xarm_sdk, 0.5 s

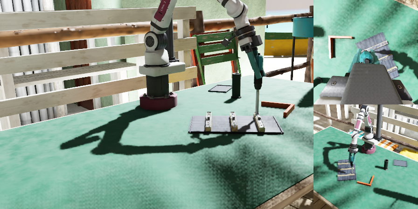R 448 127 173, 36 10 -93, 27 -96 0, 27. Camera 1165 -850 396, -78 56 -26, 60 80 -5
arm.set_servo_cartesian([448.3, 126.9, 173.3, 179.9, -21.9, 15.7])
arm.set_gripper_position(285)

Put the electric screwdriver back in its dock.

arm.set_servo_cartesian([451.4, 124.0, 173.4, 181.2, -21.2, 15.2])
arm.set_gripper_position(5)
